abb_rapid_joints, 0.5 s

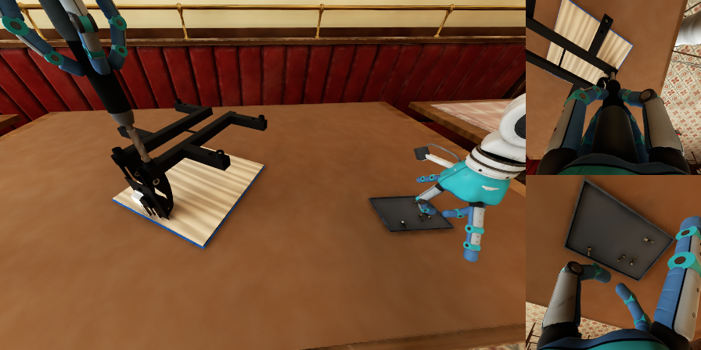R joints 72 52 -105 89 -95 51 -36, 451 -298 807, -1 -1 -100, -2 -100 1, 14, tips 0 -13 111, 96 0 108, 0 14 111, -96 0 108. L joints 96 79 -89 128 -76 76 -52, 358 268 1080, 0 -3 -100, -46 -89 3, 24, tips 0 18 123, 18 0 124, 0 -19 123, -18 0 123. Torso joints 518. Base. Head 12 42. Camera 158 17 1118, 73 16 -67, 21 -98 0
T_ROB_R: MoveAbsJ [72.0,52.5,-104.9,88.7,-94.6,50.8,-36.0], vmax, fine, tool0;
T_ROB_R: g_MoveTo 13.8;
T_ROB_R: Set_thumb [0.0,-13.4,111.3];
T_ROB_R: Set_index [96.2,0.0,108.4];
T_ROB_R: Set_middle [0.0,13.8,111.5];
T_ROB_R: Set_ring [-96.4,0.0,108.3];
T_ROB_L: MoveAbsJ [96.3,78.9,-89.5,127.5,-76.4,75.6,-52.0], vmax, fine, tool0;
T_ROB_L: g_MoveTo 23.6;
T_ROB_L: Set_thumb [0.0,17.8,123.2];
T_ROB_L: Set_index [18.2,0.0,123.5];
T_ROB_L: Set_middle [0.0,-19.2,122.7];
T_ROB_L: Set_ring [-18.3,0.0,123.4];
Set_torso [517.7];
Set_base [0.0,0.0,0.0];
Set_head [12.1,42.0];

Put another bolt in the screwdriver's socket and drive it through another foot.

T_ROB_R: MoveAbsJ [72.0,52.4,-104.9,88.7,-94.5,50.9,-36.1], vmax, fine, tool0;
T_ROB_R: g_MoveTo 14.0;
T_ROB_R: Set_thumb [0.0,-13.3,111.2];
T_ROB_R: Set_index [96.9,0.0,107.7];
T_ROB_R: Set_middle [0.0,14.4,111.1];
T_ROB_R: Set_ring [-96.6,0.0,108.1];
T_ROB_L: MoveAbsJ [95.7,78.8,-89.8,127.5,-77.0,75.1,-52.1], vmax, fine, tool0;
T_ROB_L: g_MoveTo 6.9;
T_ROB_L: Set_thumb [-1.0,-13.2,100.2];
T_ROB_L: Set_index [-23.8,2.0,86.5];
T_ROB_L: Set_middle [-2.0,20.8,90.7];
T_ROB_L: Set_ring [24.7,1.0,85.4];
Set_head [12.2,41.9];
